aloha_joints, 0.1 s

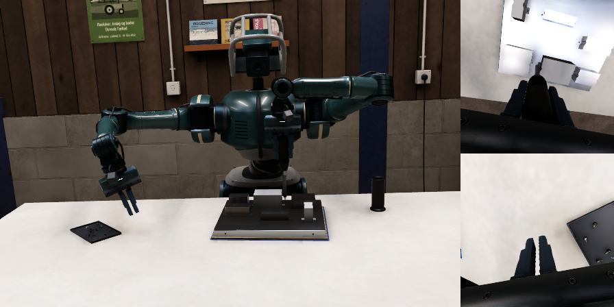R joints 102 65 -108 82 -67 84 -11, 475 -379 827, -8 28 -96, 42 -86 -29, 8. L joints 113 31 -89 117 -67 93 -98, 343 77 953, 0 0 -100, -6 -100 0, 33. Torso joints 256. Base. Camera 1792 35 1279, -97 -8 -21, -8 100 -5
[1.968, 0.548, -1.550, 2.034, -1.163, 1.626, -1.706, 0.30, 1.775, 1.129, -1.877, 1.428, -1.170, 1.465, -0.195, 0.07, 0.256, 0.000, 0.000, 0.000]

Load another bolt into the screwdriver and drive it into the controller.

[1.981, 0.549, -1.565, 2.033, -1.157, 1.615, -1.710, 0.14, 1.828, 1.106, -1.973, 1.379, -1.298, 1.428, -0.001, 0.08, 0.256, 0.000, 0.000, 0.000]
